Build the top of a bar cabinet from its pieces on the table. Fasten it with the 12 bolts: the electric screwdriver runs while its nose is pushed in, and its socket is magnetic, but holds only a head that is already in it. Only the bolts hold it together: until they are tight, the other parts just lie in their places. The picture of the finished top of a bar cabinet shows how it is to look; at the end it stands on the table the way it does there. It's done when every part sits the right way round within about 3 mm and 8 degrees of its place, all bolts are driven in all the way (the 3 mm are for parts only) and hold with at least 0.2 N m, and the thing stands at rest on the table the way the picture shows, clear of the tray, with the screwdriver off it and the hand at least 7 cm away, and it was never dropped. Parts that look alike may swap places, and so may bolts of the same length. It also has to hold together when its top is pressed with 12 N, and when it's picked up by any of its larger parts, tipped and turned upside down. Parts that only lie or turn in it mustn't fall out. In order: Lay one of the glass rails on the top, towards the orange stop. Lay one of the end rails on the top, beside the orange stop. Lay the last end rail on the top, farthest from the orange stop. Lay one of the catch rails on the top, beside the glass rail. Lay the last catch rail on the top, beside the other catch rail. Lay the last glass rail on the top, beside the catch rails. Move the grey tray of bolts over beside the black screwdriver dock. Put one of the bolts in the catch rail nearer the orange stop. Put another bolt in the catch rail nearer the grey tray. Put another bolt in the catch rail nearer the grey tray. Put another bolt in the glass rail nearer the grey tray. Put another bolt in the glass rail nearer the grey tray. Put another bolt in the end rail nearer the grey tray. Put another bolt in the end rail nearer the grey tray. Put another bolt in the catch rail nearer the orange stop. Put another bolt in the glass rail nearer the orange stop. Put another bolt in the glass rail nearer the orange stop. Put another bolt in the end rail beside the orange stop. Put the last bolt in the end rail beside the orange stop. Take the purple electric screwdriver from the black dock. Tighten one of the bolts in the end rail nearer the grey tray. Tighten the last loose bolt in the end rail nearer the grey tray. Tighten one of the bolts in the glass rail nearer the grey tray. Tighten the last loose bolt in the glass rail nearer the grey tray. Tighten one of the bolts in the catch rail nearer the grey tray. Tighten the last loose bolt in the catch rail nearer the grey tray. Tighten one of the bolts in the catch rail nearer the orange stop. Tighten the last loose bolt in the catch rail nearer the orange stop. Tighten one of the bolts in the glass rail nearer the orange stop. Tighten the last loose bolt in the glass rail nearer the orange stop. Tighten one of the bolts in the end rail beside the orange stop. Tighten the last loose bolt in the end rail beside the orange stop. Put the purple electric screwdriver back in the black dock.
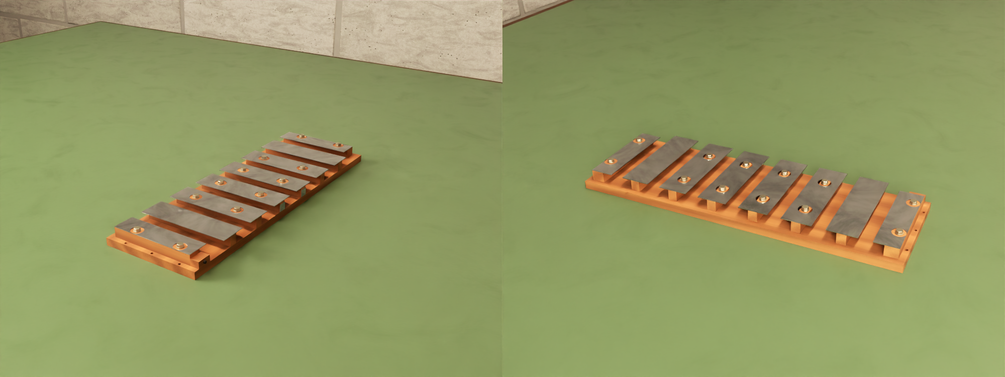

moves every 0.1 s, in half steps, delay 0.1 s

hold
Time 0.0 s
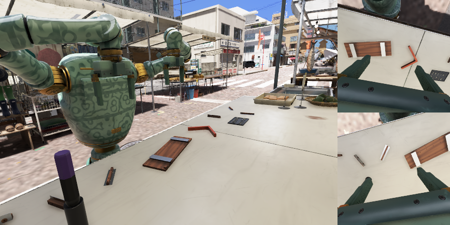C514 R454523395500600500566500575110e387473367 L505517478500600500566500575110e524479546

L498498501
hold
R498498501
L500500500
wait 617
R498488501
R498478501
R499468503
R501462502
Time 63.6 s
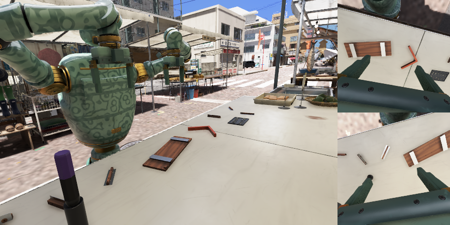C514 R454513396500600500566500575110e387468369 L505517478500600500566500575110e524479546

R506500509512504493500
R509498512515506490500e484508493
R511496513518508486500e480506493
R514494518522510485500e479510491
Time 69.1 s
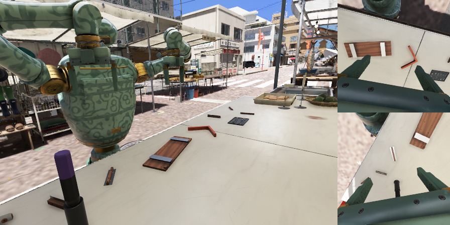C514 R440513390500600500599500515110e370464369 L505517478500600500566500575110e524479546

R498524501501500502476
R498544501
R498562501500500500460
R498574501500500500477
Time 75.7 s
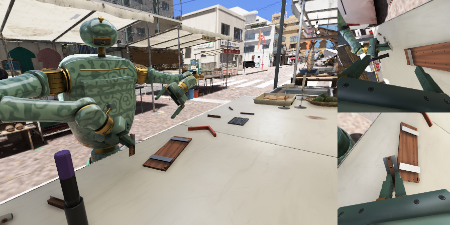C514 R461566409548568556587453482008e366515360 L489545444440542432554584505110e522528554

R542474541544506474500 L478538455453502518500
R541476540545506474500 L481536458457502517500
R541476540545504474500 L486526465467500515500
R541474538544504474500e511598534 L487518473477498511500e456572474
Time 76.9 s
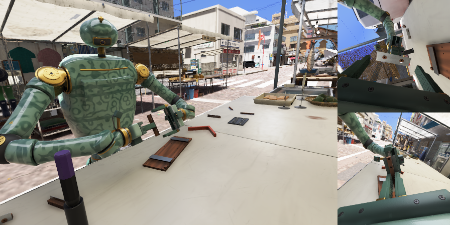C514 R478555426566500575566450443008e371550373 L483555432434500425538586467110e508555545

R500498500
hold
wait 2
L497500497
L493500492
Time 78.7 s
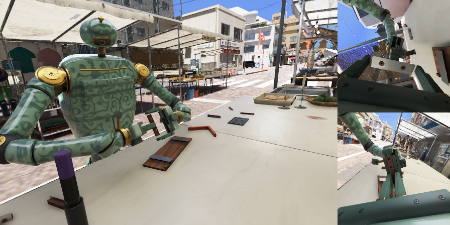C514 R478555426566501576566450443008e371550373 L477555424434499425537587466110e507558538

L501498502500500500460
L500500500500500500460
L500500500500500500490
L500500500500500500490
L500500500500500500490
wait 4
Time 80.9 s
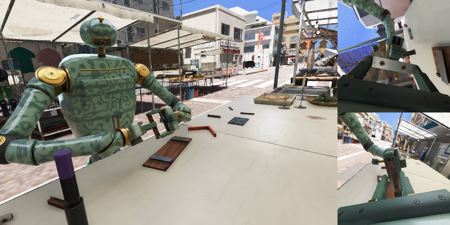C514 R478555426566501575565449443029e370550373 L477555424434499425537587466096e507558538

R489500487
R480500476e477508507
R472498466e468510511 L499498503
R465502460e464510512 L500498504
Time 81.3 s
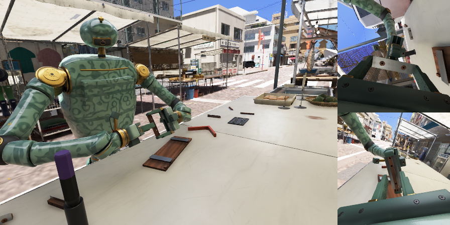C514 R475555421566501575565450443029e365552375 L477555424434499425537587466096e508558538

R461502455e462508513 L503500507501500497500
R459498450492500501500e460500507 L509502512502500495500
R457496446484500502500e460490501 L513506516504500488500
R456496442474502506500e460472490 L517512521508502477500
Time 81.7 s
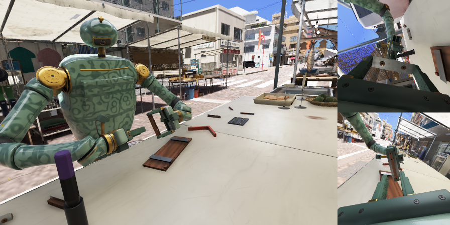C514 R467555412566503575565448445029e358553377 L479555426434501425538586467096e508557539

R456494438464502508500 L520518522514504469500
R457492433456502509500 L520524522519504460500
R458492431452502510500 L521526522521506455500
R460494430451500511500 L522526524520508453500
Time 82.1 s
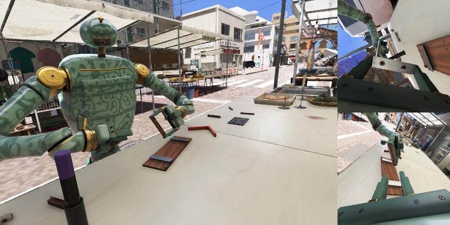C514 R456554396567530568568438461029e347538371 L483560431436527428560576475096e517545543

R460500432449498512500 L522528524520510453500
R460504430449496513500 L521530520523512454500
R458506431452494515500 L523530519524512456500
R458510431453492516500 L523528519524514456500
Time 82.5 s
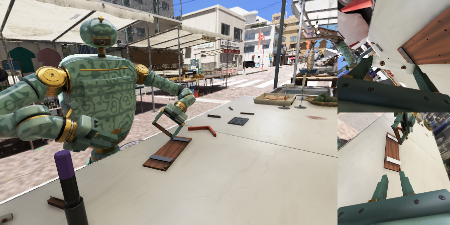C514 R448554383562556555574434484029e343529368 L488566435445555438580557480096e521538542

R458510433453492518500 L521526522524516458500
R456512431453490518500 L521528522527518459500
R454516432454488520500 L521530522527518459500
R457520433455488522500 L521528522528520461500
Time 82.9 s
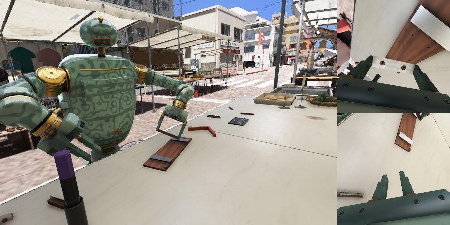C514 R437557365548582531583446515029e341521367 L493573440463584459593530477096e525530533

R458522433456488524500 L521526522528520463500
R456526431456486526500 L521528522528522463500
R457528433459484527500 L520528522530522467500
R464526441465486525500 L516522519528518472500
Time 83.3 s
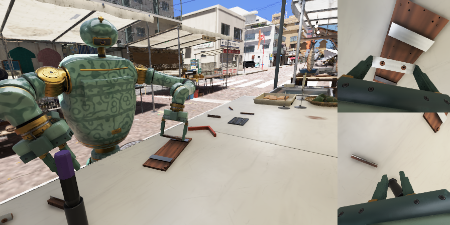C514 R427562350530595505588471538029e342520366 L499580445485597483594509466096e527525523

R472522451471488520500 L515516516523516476500
R480516465480492514500 L511512511517512483500
R486510482487496511500 L507506506510506492500
R493504492 L501502504505502496500
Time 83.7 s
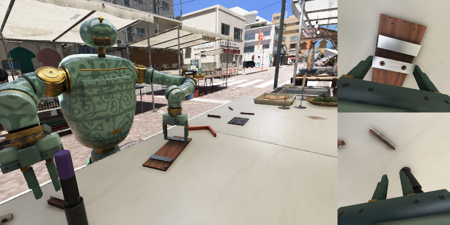C514 R422566340518598489587490548029e343520366 L502583448499600498590500457096e527523517

hold
hold
R501500502
hold
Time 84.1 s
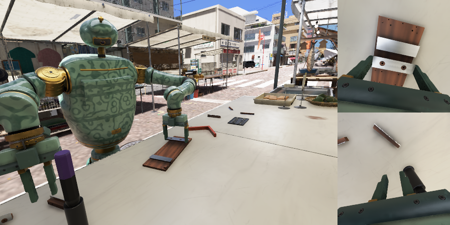C514 R421567339515598487587493549029e344521366 L502584448501600500590499457096e526523516

hold
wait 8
L500500500
L499506498
L499510498499500503500
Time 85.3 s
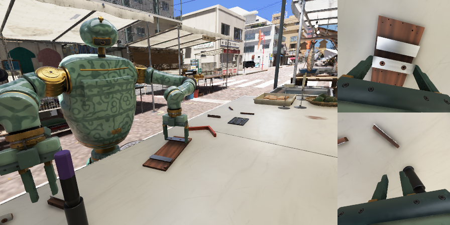C514 R421567339515598487587493549029e344521366 L502584448501600500590499457096e526523516

L499510498
L500508500
L500510500
L500510500
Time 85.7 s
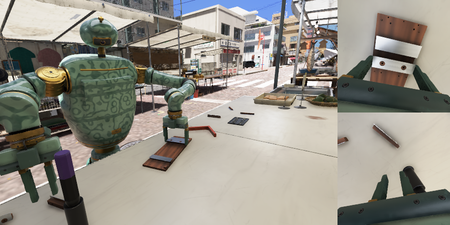C514 R421567339515598487587493549029e344521366 L502586447500600500590500457096e526524516

L500508500
L500506500
L500510500
L500512500
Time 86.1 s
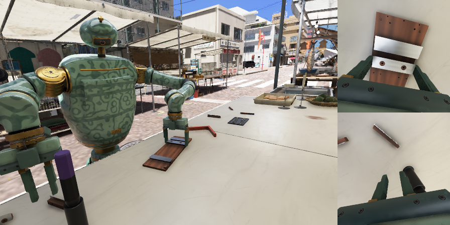C514 R421567339515598487587493549029e344521366 L502588447500600500590500457096e526525516

hold
hold
hold
hold
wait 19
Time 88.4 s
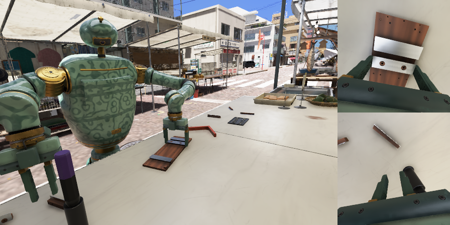C514 R421567339515598487587493549029e344521366 L502588447500600500590500457096e526526516

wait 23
L500506500
L500502500
L500498500500500500514
L500498500500500500509
hold
hold
hold
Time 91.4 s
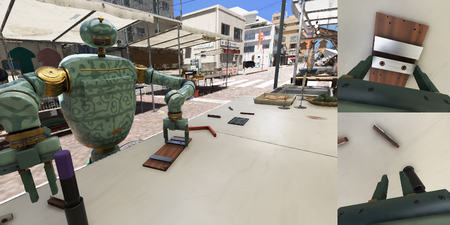C514 R421567339515598487587493549029e344521366 L502588447500600500590500457096e526525516

hold
hold
hold
R499500503498498501500 L498498501
R497502508499492503500 L498492501
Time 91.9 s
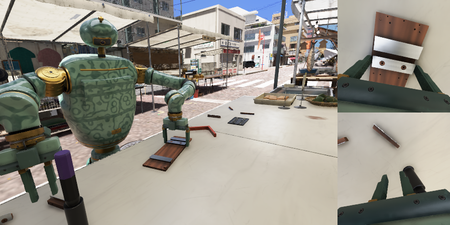C514 R421567339515598487587493549029e344521366 L502588447500600500590500457105e526525516

R492506514500486504500 L498482501
R489510521500476506500 L498472501
R487516527502468510504 L498460501
R485520534503462514500 L498448501
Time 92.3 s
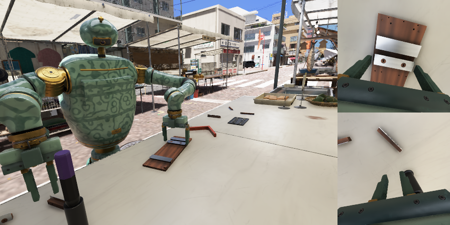C514 R420569343513599488579497561032e342521366 L502583447500600500590500457105e527521515

R483526539505458513500 L498440501
R481532540507458512500 L499436503
R483536539507458512500 L501438502
R485534534506464510500 L501450502
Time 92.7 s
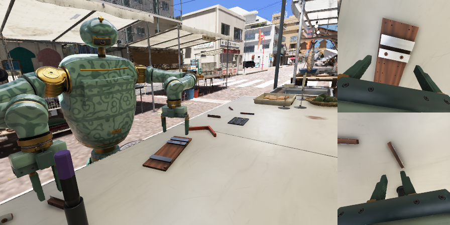C514 R416575350506600494559501581033e342522367 L502571448500600500590500457105e528515515

R488532529506470509503 L500462500
R491522521504480505500 L500478500
R496514512501488502496 L500490500
R498506505 L500496500
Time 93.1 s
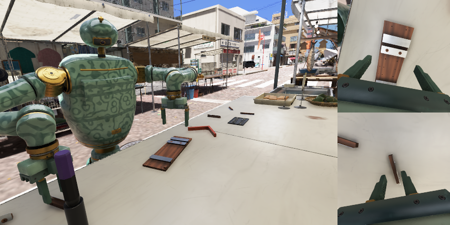C514 R414582356501600499538500592036e342524367 L502563448500600500590500457105e528508515

hold
hold
R500498500501500502504
hold
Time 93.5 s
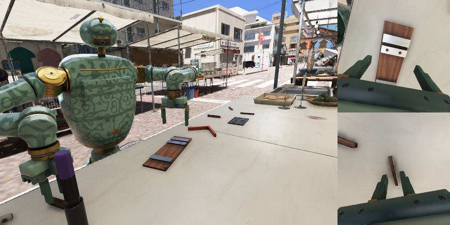C514 R413582357501600499537501593030e342524368 L502563447500600500590500457105e528508515

hold
hold
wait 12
R498504501
R496510501
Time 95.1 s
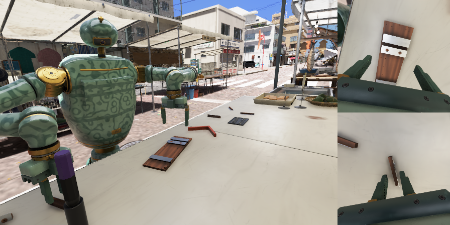C514 R414582357500600499537501593030e342525367 L502563447500600500590500457105e528508515

R497516503
R497522503502500499500
R498524501
R498520501
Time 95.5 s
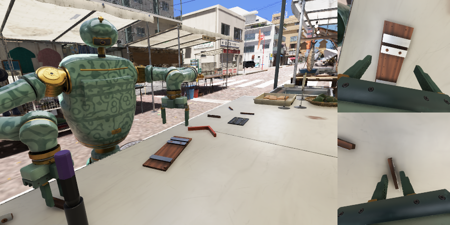C514 R413586357500600500537500593030e342526368 L502563447500600500590500457105e528508515

R498514501
R501510502
hold
R500500500
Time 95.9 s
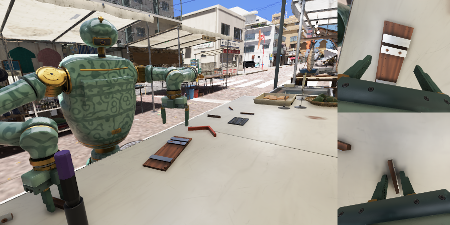C514 R413590357500600500537500593030e342527368 L502563447500600500590500457105e528508515

R500498500499500498470
hold
hold
hold
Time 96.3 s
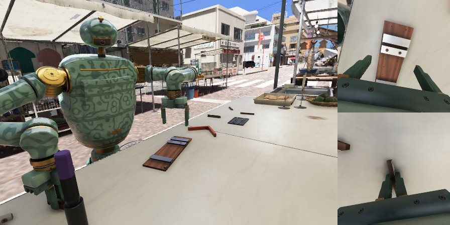C514 R413590357501600500537500593010e342527368 L502563447500600500590500457105e528508515

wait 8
L498498501498500501500
R500492500 L494494496495502504500
R500482500 L490488491490504508505
R500472500 L483480485480508514500
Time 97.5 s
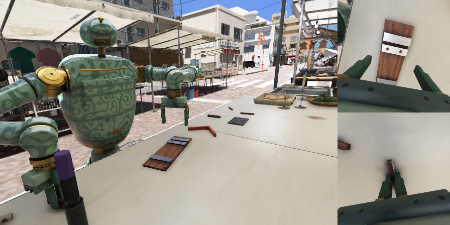C514 R413588357501600500537500593010e342526368 L501561446497600496589501455110e529509516

R502464506501502502500 L475472480473510519500
R514458514502502499500 L466468475467512526500
R527458524505504496500 L464468469462514528500
R538464541510506494500 L463474467459514527500
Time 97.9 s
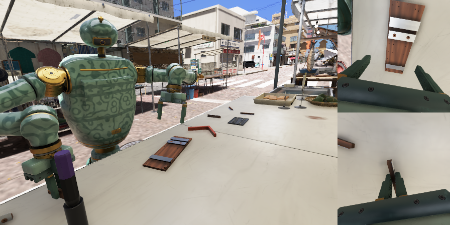C514 R416579360502600501539498592010e343524367 L494555441478594474584505446110e529516523

R547470554513506490500 L462478468457514528500
R556476562515508490500 L462482470457512528500
R561478566515510490500 L463486472460512524500
R561478568516510487500 L470492478466508518500
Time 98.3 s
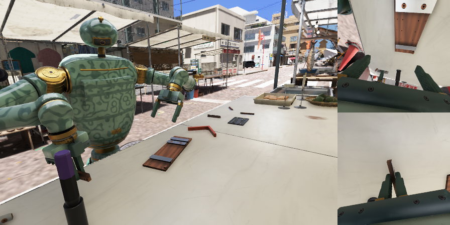C514 R428574373509599511544486589010e351527365 L486551434457575451577503437110e526527529

R561478568516508487500e542526498 L478496483474506515500
R563476568516508487500 L487498488484504508500
R563478568517508489500 L493498494491502506500
R564478569517508489500
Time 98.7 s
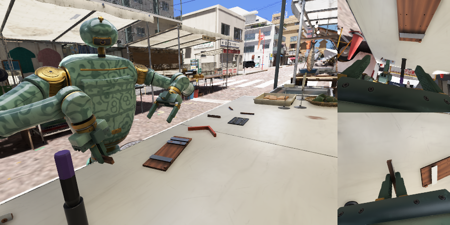C514 R441569386518596521547472584010e359531364 L483551431450565443575500434110e524533531

R564476569517510489500
R562476570517510489500
R562476570517508489500e556528510
R561480568517508489500
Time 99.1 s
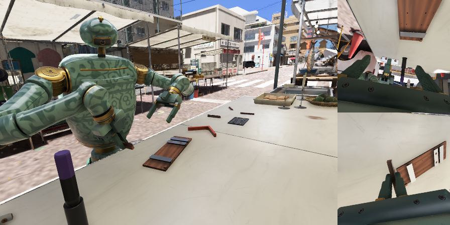C514 R457564404528590533550456575010e375537366 L483551431449564442575500434110e524534531

R561482568519508488500
R561480568519508488500
R560478565518508491500
R554480556516508492500e551524525
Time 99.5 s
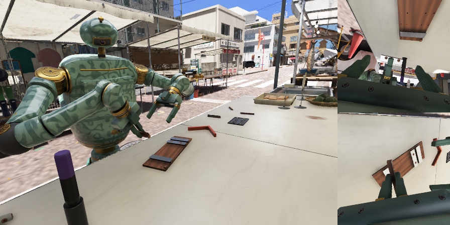C514 R471560419537582544551443564010e388541370 L483550431449564442575500434110e524534531

R544484547512506493500
R530490533509504494500
R519494521505502496500
R508496510503502497500
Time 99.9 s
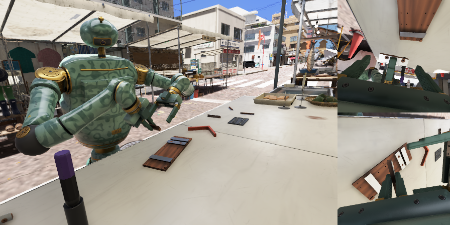C514 R478557426541578548551437559010e394544373 L483550431449564442575500434110e524534531

hold
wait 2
R500500500
hold
hold
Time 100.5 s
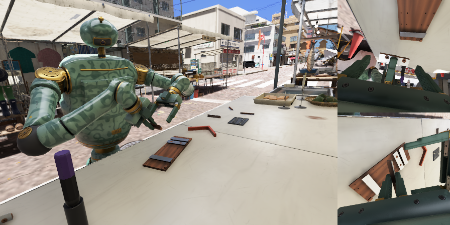C514 R479557427542577548550436558010e395545374 L483551431449564442575500434110e524534531

hold
L497502499
L496506495
L494510490502500499500
L490514487
